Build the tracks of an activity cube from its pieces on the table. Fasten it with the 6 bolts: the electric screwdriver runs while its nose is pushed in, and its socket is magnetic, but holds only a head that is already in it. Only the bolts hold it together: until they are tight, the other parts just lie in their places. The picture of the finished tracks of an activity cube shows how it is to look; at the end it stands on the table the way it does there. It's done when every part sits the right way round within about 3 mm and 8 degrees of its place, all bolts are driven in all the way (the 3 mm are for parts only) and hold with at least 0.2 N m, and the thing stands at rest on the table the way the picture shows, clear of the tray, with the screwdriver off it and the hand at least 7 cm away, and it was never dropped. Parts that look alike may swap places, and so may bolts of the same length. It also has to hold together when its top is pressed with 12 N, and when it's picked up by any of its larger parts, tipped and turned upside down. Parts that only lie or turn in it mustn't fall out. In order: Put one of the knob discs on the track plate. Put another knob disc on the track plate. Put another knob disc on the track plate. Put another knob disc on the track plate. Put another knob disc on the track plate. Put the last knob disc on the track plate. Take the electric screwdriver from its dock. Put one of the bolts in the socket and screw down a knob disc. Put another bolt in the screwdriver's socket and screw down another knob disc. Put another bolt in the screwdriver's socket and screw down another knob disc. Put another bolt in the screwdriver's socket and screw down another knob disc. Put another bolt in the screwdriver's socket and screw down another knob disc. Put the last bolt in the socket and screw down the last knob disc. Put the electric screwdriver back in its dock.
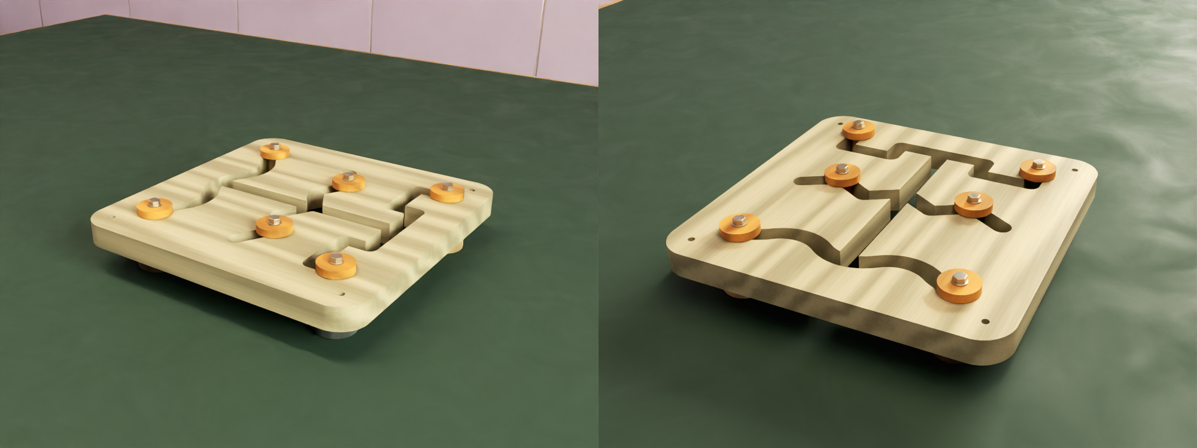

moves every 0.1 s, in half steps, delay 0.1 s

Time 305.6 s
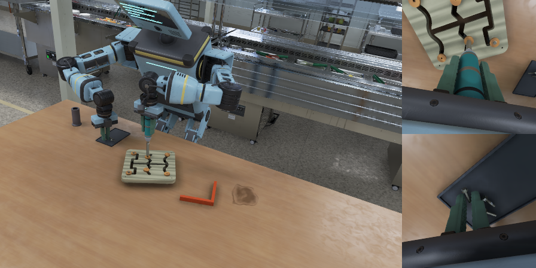C530 R406709580500600501579500562010e350644633 L462669537500600499410500543030e539620539

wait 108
R500500500500500500490
hold
hold
hold
hold
hold
hold
hold
hold
L500502500
L502508499
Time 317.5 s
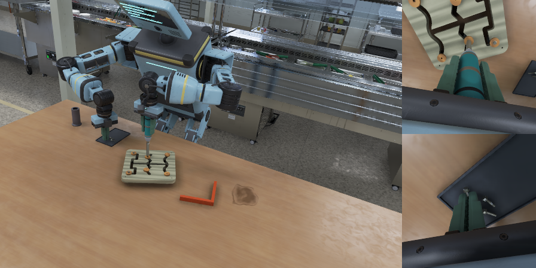C530 R406709580500600501579500562003e350644633 L462669537500600499410500543030e539620539

L502510499
L503512501
R500492500
R500480500 L502510499
R502458499500510500500 L502510499
